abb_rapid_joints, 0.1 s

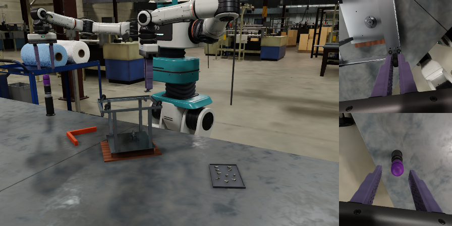R joints 94 66 -82 78 -89 102 -62, 482 -471 260, 0 3 -100, 96 -27 -1, 55. L joints 113 47 -106 123 -76 82 44, 363 173 232, 0 0 -100, -50 -87 0, 12. Torso joints 378. Base. Camera 1150 1012 459, -70 -65 -29, -68 73 0
T_ROB_R: MoveAbsJ [94.3,66.3,-81.9,77.9,-89.4,102.1,-62.2], vmax, fine, tool0;
T_ROB_R: g_MoveTo 55.3;
T_ROB_L: MoveAbsJ [112.9,46.6,-106.2,123.2,-76.2,82.2,43.6], vmax, fine, tool0;
T_ROB_L: g_MoveTo 11.7;
Set_torso [377.8];
Set_base [0.0,0.0,0.0];

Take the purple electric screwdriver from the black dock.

T_ROB_R: MoveAbsJ [93.5,66.4,-82.3,77.7,-90.7,100.9,-62.3], vmax, fine, tool0;
T_ROB_L: MoveAbsJ [111.7,46.7,-107.1,124.0,-78.4,80.9,44.4], vmax, fine, tool0;
T_ROB_L: g_MoveTo 0.0;
